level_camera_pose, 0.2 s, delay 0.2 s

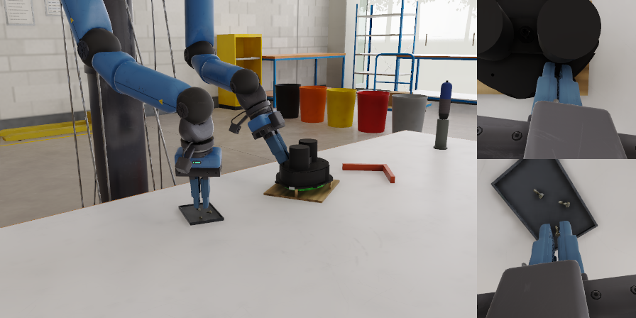R -87 345 957, 1 98 19, 100 0 -6, 9. L 114 300 1158, 44 85 -28, -54 0 -84, 6. Base. Camera 389, 0 25 97, 100 1 0
R478586489501598519600500494009 L528575539544585472446500416006 B500500500

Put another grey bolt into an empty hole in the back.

R478586489501598519600500494010 L528575539544585472446500416000
